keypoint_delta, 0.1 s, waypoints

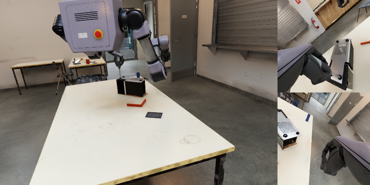R 183 279 1440, 0 100 1, 21 -1 98, 0, tips 15 41 108, 21 50 109, 5 44 69, -12 41 61, -27 38 56. L -205 295 1707, 4 100 -1, -98 3 -18, 25, tips 14 -18 124, 21 -57 126, 5 -58 125, -12 -43 56, -28 -40 50. Base. Camera 591, -2 33 94, 100 7 0

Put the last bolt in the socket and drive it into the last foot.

R500500499t501500500i500499499m500500500r500500499l500500500 L499508498513499501485500495t506455482i498525489m500518489r500500499l500500500 B501500500
